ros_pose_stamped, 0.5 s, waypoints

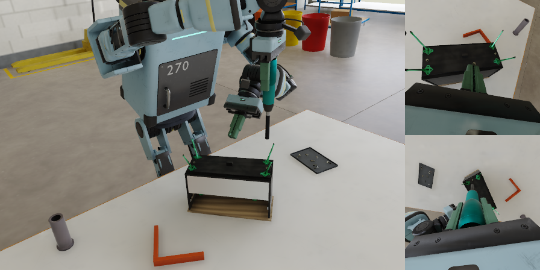R 572 -77 407, -1 0 -100, 41 -91 0, 36. L 445 -89 215, 27 -72 -64, -94 -33 -2, 2. Base. Camera 1143 -685 716, -72 50 -48, 60 80 -7
right_pose: {position: {x: 0.5724, y: -0.0768, z: 0.4072}, orientation: {x: 0.978, y: 0.210, z: -0.006, w: 0.000}}
right_gripper: {position: 0.0364}
left_pose: {position: {x: 0.4450, y: -0.0890, z: 0.2147}, orientation: {x: 0.737, y: -0.525, z: 0.352, w: 0.240}}
left_gripper: {position: 0.0019}
base: {forward: 0.0000, left: 0.0000, turn_left: 0.000}

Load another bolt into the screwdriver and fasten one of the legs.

right_pose: {position: {x: 0.5473, y: -0.0677, z: 0.4047}, orientation: {x: 0.972, y: 0.209, z: 0.018, w: -0.109}}
right_gripper: {position: 0.0000}
left_pose: {position: {x: 0.4750, y: 0.0181, z: 0.2164}, orientation: {x: 0.700, y: -0.611, z: 0.284, w: 0.238}}
left_gripper: {position: 0.0000}
